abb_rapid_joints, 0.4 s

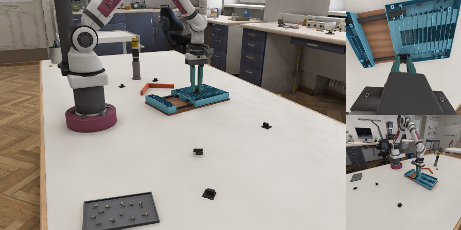R joints -3 38 102 -13 47 -99, 412 19 832, 0 0 -100, 100 -1 0, 17. Camera -107 -1009 1186, 35 86 -38, 93 -38 0
MoveAbsJ [-2.8,37.8,101.8,-12.9,47.0,-98.5], vmax, fine, tool0;
g_MoveTo 17.1;

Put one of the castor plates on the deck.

MoveAbsJ [-5.0,39.1,101.3,-12.4,46.3,-109.8], vmax, fine, tool0;
g_MoveTo 14.3;
